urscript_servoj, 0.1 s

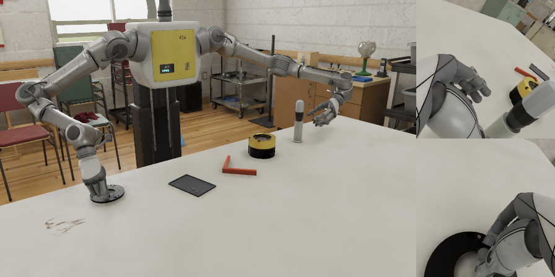R joints -19 62 -17 119 21 -42 67, 450 -465 9, 7 22 -97, 95 -31 0, 0, tips 19 45 122, 19 60 122, 7 49 67, -11 47 60. L joints 23 64 -16 53 131 -97 -23, 490 515 121, -48 -77 -43, -87 48 10, 61, tips 12 -12 134, 25 -90 135, 6 -90 135, -11 -90 132. Torso joints 735. Base. Camera 1480 -739 583, -78 52 -35, 56 83 -2
servoj([-0.3231, 1.0891, -0.2964, 2.0701, 0.3686, -0.7412, 1.1631]) # right
rq_move(255) # right
set_thumb([0.019, 0.045, 0.122]) # right
set_index([0.019, 0.060, 0.122]) # right
set_middle([0.007, 0.049, 0.067]) # right
set_ring([-0.011, 0.047, 0.060]) # right
servoj([0.4094, 1.1110, -0.2768, 0.9207, 2.2926, -1.6903, -0.3934]) # left
rq_move(104) # left
set_thumb([0.012, -0.012, 0.134]) # left
set_index([0.025, -0.090, 0.135]) # left
set_middle([0.006, -0.090, 0.135]) # left
set_ring([-0.011, -0.090, 0.132]) # left
set_torso([0.735])
set_base([0.000, 0.000, 0.0000])

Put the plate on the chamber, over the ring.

servoj([-0.3295, 1.0968, -0.2863, 2.0799, 0.3775, -0.7387, 1.1683]) # right
set_thumb([0.021, 0.063, 0.112]) # right
set_index([0.023, 0.043, 0.112]) # right
set_middle([0.007, 0.049, 0.068]) # right
servoj([0.4087, 1.1113, -0.2766, 0.9217, 2.2930, -1.6900, -0.3934]) # left
set_thumb([0.013, -0.012, 0.134]) # left
set_middle([0.006, -0.089, 0.135]) # left
set_ring([-0.011, -0.089, 0.132]) # left
